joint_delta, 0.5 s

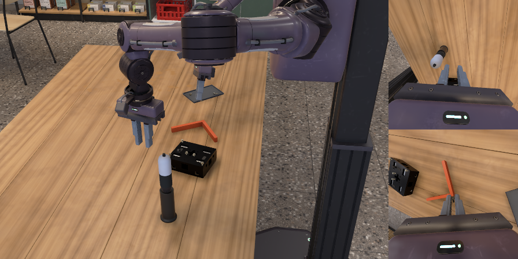R joints 76 75 -110 111 -44 -1 -77, 391 -261 107, 10 34 -93, 33 -90 -29, 8. L joints 115 55 -124 111 -73 9 37, 448 267 253, 0 0 -100, 96 -28 0, 20. Torso joints 806. Base. Camera 144 1197 896, 15 -83 -53, -99 -16 -3

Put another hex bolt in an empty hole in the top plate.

R448452471622668344394492 L501500500500499501499500 T499 B500500500
